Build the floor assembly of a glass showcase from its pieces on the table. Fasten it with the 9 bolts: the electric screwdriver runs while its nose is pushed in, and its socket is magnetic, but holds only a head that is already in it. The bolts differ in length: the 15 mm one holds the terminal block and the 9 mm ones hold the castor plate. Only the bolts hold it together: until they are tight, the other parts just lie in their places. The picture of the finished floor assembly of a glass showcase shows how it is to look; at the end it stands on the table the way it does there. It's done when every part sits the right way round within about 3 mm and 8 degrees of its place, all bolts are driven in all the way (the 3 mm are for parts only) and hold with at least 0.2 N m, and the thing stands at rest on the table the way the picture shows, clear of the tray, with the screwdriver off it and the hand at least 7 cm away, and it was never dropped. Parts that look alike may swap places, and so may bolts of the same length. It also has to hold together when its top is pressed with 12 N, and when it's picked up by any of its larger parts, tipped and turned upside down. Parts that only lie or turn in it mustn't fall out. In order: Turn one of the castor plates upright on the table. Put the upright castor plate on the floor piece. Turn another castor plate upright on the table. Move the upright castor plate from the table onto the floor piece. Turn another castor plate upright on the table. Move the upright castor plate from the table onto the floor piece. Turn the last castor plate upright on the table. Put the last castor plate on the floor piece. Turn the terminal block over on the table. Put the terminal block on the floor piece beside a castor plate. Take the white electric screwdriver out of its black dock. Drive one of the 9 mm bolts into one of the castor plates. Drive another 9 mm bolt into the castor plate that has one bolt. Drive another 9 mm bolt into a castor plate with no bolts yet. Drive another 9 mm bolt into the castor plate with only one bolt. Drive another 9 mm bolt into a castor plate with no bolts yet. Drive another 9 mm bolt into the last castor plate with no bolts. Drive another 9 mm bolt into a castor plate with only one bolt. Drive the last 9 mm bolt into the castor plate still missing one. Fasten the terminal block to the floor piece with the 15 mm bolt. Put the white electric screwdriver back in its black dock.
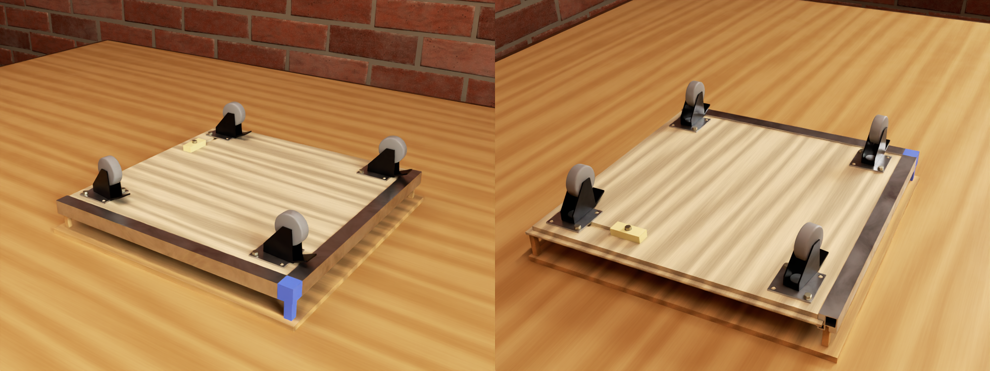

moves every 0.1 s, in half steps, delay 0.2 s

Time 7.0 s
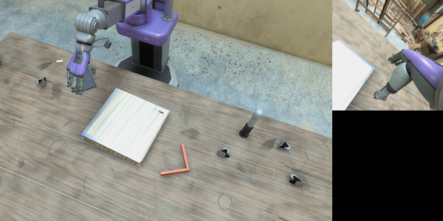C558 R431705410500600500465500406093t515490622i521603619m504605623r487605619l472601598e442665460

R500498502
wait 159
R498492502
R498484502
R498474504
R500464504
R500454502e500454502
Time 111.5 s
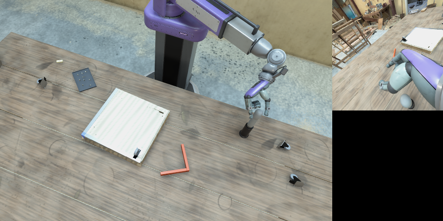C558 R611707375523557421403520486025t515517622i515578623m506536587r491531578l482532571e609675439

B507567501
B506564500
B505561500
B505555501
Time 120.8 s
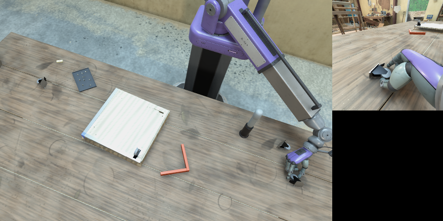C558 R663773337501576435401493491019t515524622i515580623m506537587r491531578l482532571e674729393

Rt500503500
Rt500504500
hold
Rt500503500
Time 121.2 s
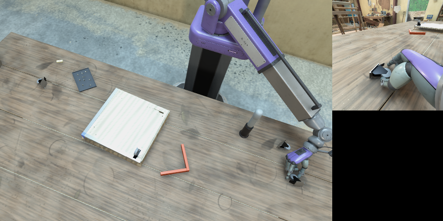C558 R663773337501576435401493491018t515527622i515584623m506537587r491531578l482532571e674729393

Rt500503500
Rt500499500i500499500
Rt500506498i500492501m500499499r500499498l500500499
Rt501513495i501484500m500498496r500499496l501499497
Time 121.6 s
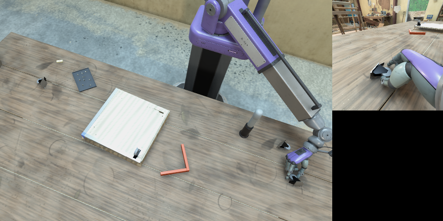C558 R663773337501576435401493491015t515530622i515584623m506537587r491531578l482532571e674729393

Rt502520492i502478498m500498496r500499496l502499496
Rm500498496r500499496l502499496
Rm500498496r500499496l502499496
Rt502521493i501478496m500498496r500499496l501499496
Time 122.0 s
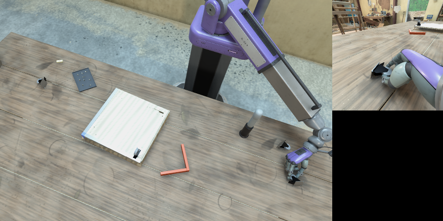C558 R663773337501576435401493491006t515535620i516576623m506535583r491530575l483531567e674729393

Rm501499496r500499496l501499496
Rm501499496r500499496l501500497
Rm500499496r500499496l500500497
Rt503521491m500499496r500499496
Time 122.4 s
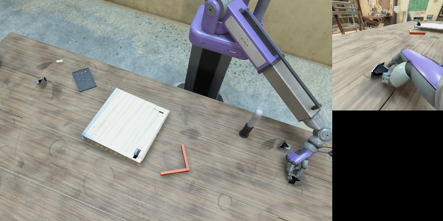C558 R663773337501576435401493491004t515535622i515576623m507533578r492529571l484530562e674729393

Rm500499496r500500496l500500498
Rm500500497r500500496l500501498
R498494500m500500497
R498490500m500501498r500500497l500501499
R498476500m500501498
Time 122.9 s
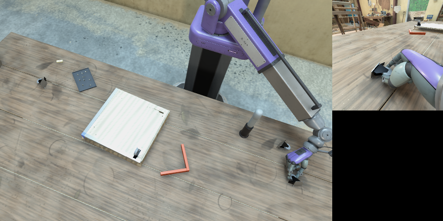C558 R663773337501576435401493490004t515535622i515576623m507532573r492528566l483530558e674729393

R498462502i503479497
R500458500504496504500
R502460496507488509500
R500470496511482515500
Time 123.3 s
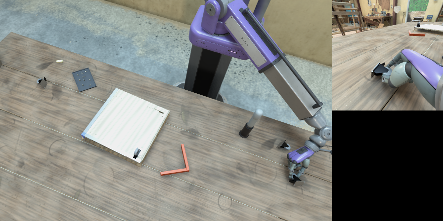C558 R663767337501577436401493490004t515535622i515576623m507533570r492528564l483531557e674723393

R500480498515476517500
R500488498516474519500
R500490498516474521500
R500492498516474521500
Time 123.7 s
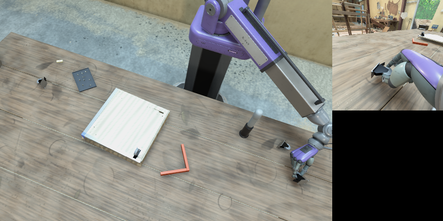C558 R664762336501583444405484475004t515535622i515576623m507533570r492528564l483531557e673719393

R500492500516474521500
R500492500514476521500
R500492498514476521500
R502494498514474521500
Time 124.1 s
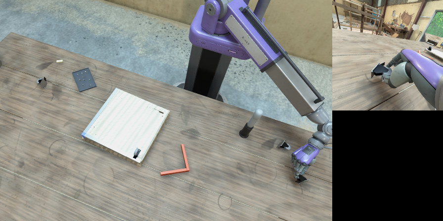C558 R664761336497589454415473454004t515535622i515576623m507533570r492528564l483531557e671717393

R502494498514474521500
R502494498514474523500
R502494498514476523500
R502494498514476523500t502521491
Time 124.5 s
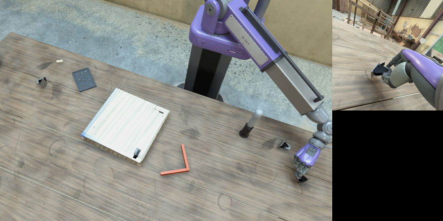C558 R664760336490592463431467436004t515535622i515576623m507533570r492528564l483531557e670716393

R502494498514474523500
R502496498512474523500
R502496498512476523500t503521491
R500498500512476525500
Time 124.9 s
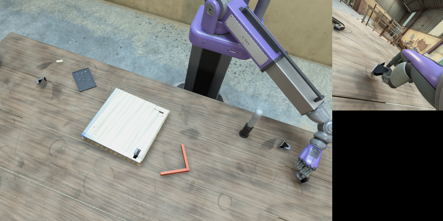C558 R665760335479593470450464421004t514536621i515576623m507533570r492528564l483531557e670715393

R500498500512476525500
R502498498512476525500
R502496498512476525500
R502498498512476525500
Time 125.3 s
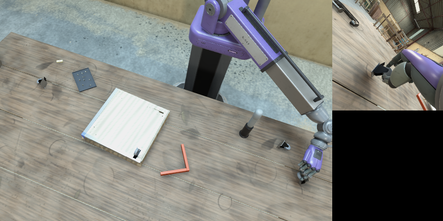C558 R665760335467591474473464411004t514536621i515576623m507533570r492528564l483531557e670716393

R502498500512476525500
R502500500512476525500
R502500500512476525500
R502500500510476525500
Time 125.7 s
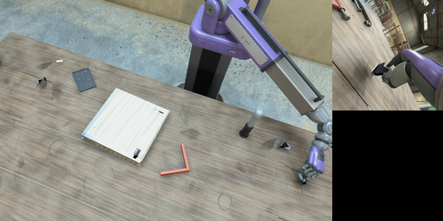C558 R665760335454585475496470405004t514536621i515576623m507533570r492528564l483531557e670716393

R502500500510478527500
R502500500510478527500
R502502500510476527500
R502502502510476527500
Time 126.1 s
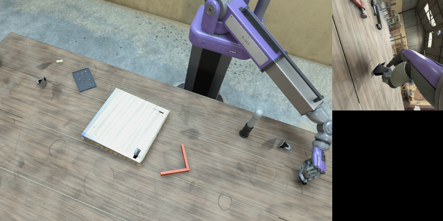C558 R665760334442577473518480404004t515536621i515576623m507533570r492528564l483531557e671717393

R502502502510478527500
R502502502510478527500
R500502502510478527500
R500502502510476527500
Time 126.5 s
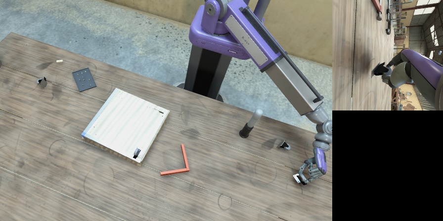C558 R666760334432566468537493407004t515536621i515576623m507533570r492528564l483531557e671718394

R500502502508478527500
R500502502508478529500
R502504502508478529500
R502508500508480525500
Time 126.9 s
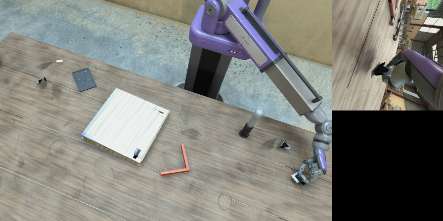C558 R666761334426554460552508415004t515536621i515576623m507533570r492528564l483531557e671720395

R502510500506482521500
R500516500505488514500
R500522502503494508500
R498520502
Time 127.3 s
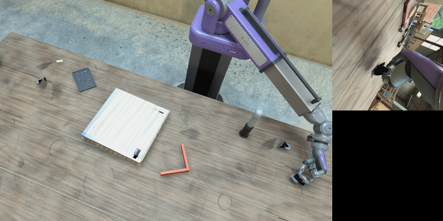C558 R666763334424543451561522424004t515536621i515576623m507533570r492528564l483531557e671723395

R498514500
R498508500
R498504502
R498502502
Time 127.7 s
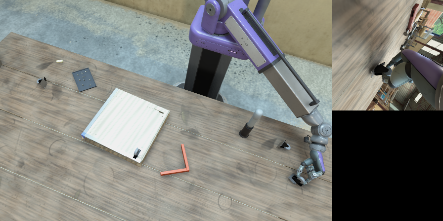C558 R666767333423541451562525425004t515536621i515576623m507533570r492528564l483531557e671727395

hold
hold
hold
hold
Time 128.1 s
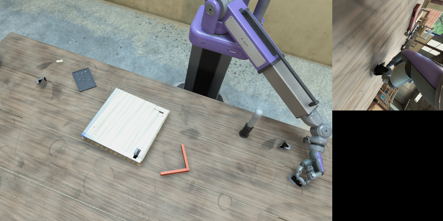C558 R666768334423542451562525425004t515536621i515576623m507533570r492528564l483531557e671727395

Rt502514494i502486498
Rt500503499i500497500
Rt500499500i500501500r500501500
Rr500501500
Rt500499500r500499500
Rt500499500i500501500r500499500
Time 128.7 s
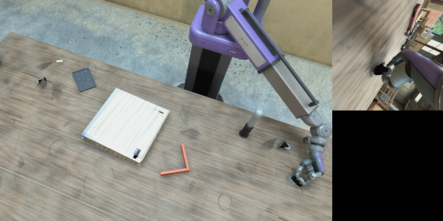C558 R666768334423542451562525425006t515534622i515579623m507533570r492529564l483531557e671727395

Rt500496500i500503500
Rt500488500i500506500m500501506r500500503l500499504
Rt500485500m500502509r499502509l500500504
Ri500502500m499502509l499501509
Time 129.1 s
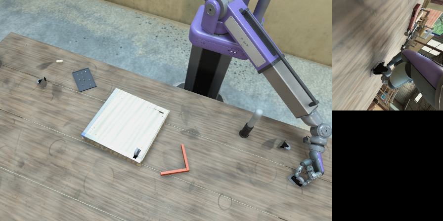C558 R666768334423542451562525425013t515529622i515582623m507533571r492528565l483531558e671727395

Ri500498500m499502508r499502508l500501508
Ri500497500m499502507r500502505l499501508
Ri500497500r500501503l500500504
Rt500499500i500497500m500501503r500501502l500501502
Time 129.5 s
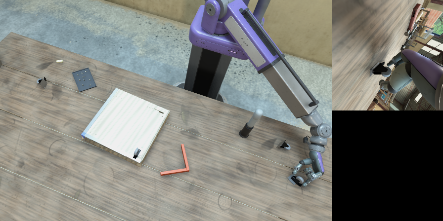C558 R666768334423542451562525425026t515518622i515582623m506535583r491531576l482531567e671727395

Rm500501502r500500501l500501502
Ri499497500
R500496502
R502492502i500499500m500500501
R507484507
R517472513
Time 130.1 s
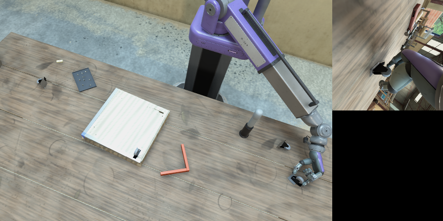C558 R666767334424542451562525425025t515517622i515578623m506537586r491531578l482532570e671727395

R523460516
R523446512
R519444508
R514452503
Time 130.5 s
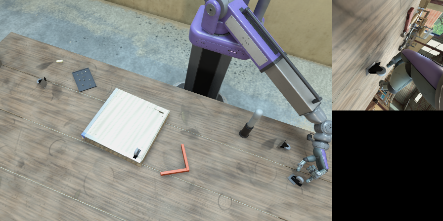C558 R670761336424542451562525425025t515517622i515578623m506536587r491531578l482532570e675720398

R506466501
hold
R498494500
hold
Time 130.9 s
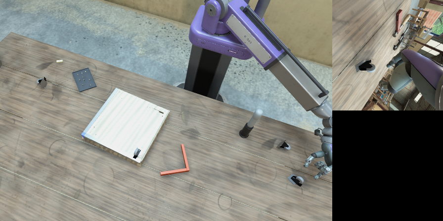C558 R673752337424542451562525425025t515517622i515578623m506536587r491531578l482532570e677714398

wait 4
Rt500498501i500503500m500501503
Rt500490502i501511499m499511518
Rt500481501i504519497m498531531
Rt501480500i507521497m499551531
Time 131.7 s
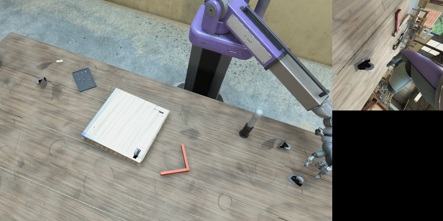C558 R673752336424542451562525425032t515514623i516582623m506539593r491531578l482532570e677714398

Rt500483498m501555518
Ri504507498
Rt500495499i502502499m502520499
Rm501507499
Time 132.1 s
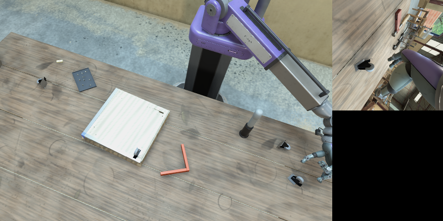C558 R673752336423542451562525425093t515492622i523603619m506598624r491531578l482532570e677714398

hold
Rt500502500m500499500
R498498500498504496500t500505500i500496502m500495500
R496498500499508492500t500508500i500493503m500492500
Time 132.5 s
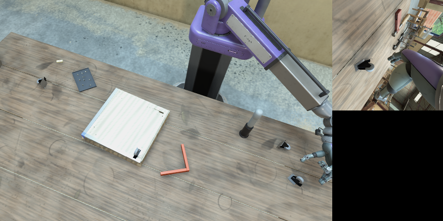C558 R673752336424542451562525425093t515490622i524603619m506605623r491531578l482532570e677714398

R494500499499512484500t500510500i500491503m500490500
R492500501498518478500t500511500i500492502m500489500
R492498501498522476500t500511500i500491502m500489500
R492500501498524474500t500511500i500490501m500489500
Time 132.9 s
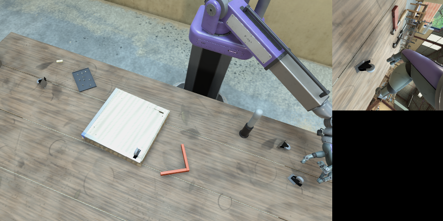C558 R672753337424549457557517419077t515502622i524594622m506593623r491531578l482532570e676713397

R490500499496526472500t500509500i500489501m500489500
R490500499496526474500t500507500i500490500m500490500
R490500499498526474500t500505500i500496500m500495500
R490500501498526474500t500505500i500498500m500497500
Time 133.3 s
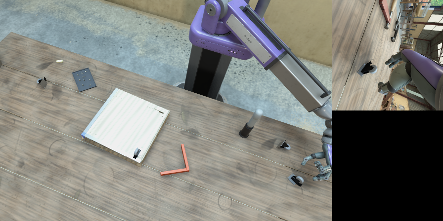C558 R670754337429563470543505410052t515513622i524581623m506580623r491531578l482532570e676711394

R488498501496526476500t500504500i500497500
R488500501496526476500t500500499m500496499r500500499
R490500501496526476500t501510498i500491499m500491498r500499496l501500497
R490500501496526478500t502522494i499485498m500486496l501499496
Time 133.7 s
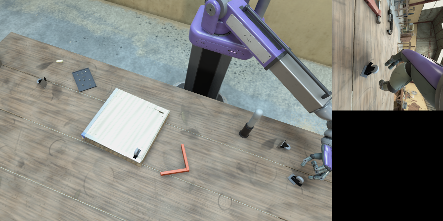C558 R669755337437576482524497403043t515518622i523577623m506576623r491531578l482532570e674708391

R490500501496526478500t502524493i499486497r500499496l502499496
R488502499496528476500t499492502i500506501m500508502r500501502l500501502
R488500499496528478500r500501503l500500504
R488498499496528478500
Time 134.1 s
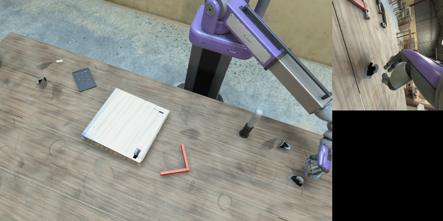C558 R667756338449585491503491400014t517537617i523565621m506566620r491531575l483531566e673707389

R488500501496530478500l500501502
R490502501496530480500l500501501
R490502501496528480500t500499500
R488500501496528480500
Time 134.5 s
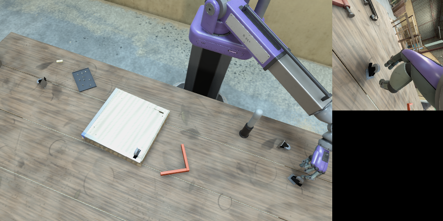C558 R665756338462593498480489403041t515520622i523576623m506576623r491532578l482532570e671706386

R486502503498530480500
R486502501496532480500
R488502501496530482500
R490502503496530482500
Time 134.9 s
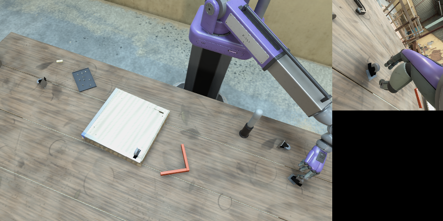C558 R663757338477597501457491410041t515519622i523576623m506576623r491532578l482532570e668704384

R490502503495532484500
R490502503495532484500
R490500503495530484500
R490500503497530484500
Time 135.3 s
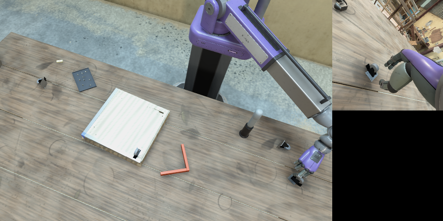C558 R662758338490600502437495423041t515519622i523576623m506576623r491532578l482532570e667704381

R492500501497524488500
R494500501499518492500
hold
R498498502
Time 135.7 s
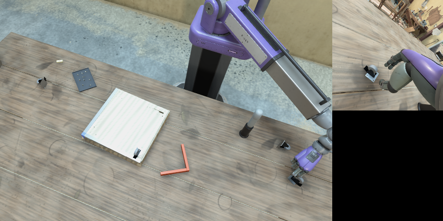C558 R661759338500600500423500436041t515519622i523576623m506576623r491532578l482532570e665703379

R498498502500500500500
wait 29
R502500498
R509504489498504500500
R514510481498506500500
